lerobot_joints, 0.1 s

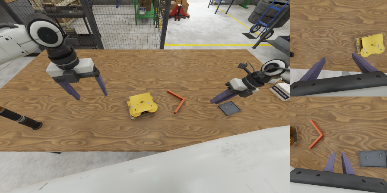R joints 68 94 -88 98 -73 63 6, 367 -476 88, 13 29 -95, -14 -94 -31, 24. L joints 91 39 -85 102 92 -95 -118, 459 166 209, 0 0 -100, 0 -100 0, 110. Torso joints 370. Base. Head -12 54. Camera 142 -15 569, 58 -12 -81, -21 -98 0
{"right_j1.pos": 68.2, "right_j2.pos": 93.6, "right_j3.pos": -87.9, "right_j4.pos": 97.7, "right_j5.pos": -73.0, "right_j6.pos": 62.6, "right_j7.pos": 6.0, "right_grip.pos": 19, "left_j1.pos": 90.6, "left_j2.pos": 39.3, "left_j3.pos": -84.8, "left_j4.pos": 101.5, "left_j5.pos": 91.7, "left_j6.pos": -95.2, "left_j7.pos": -117.9, "left_grip.pos": 86, "t1.pos": 370.0, "forward.pos": 0.0, "left.pos": 0.0, "turn_left.pos": 0.0, "pan.pos": -11.9, "tilt.pos": 53.9}

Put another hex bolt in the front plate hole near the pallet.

{"right_j1.pos": 66.8, "right_j2.pos": 92.3, "right_j3.pos": -86.4, "right_j4.pos": 92.4, "right_j5.pos": -80.1, "right_j6.pos": 65.7, "right_j7.pos": 16.8, "right_grip.pos": 19, "left_j1.pos": 90.6, "left_j2.pos": 39.3, "left_j3.pos": -84.8, "left_j4.pos": 101.5, "left_j5.pos": 91.7, "left_j6.pos": -95.2, "left_j7.pos": -117.9, "left_grip.pos": 86, "t1.pos": 369.9, "forward.pos": 0.0, "left.pos": 0.0, "turn_left.pos": 0.0, "pan.pos": -11.9, "tilt.pos": 54.0}
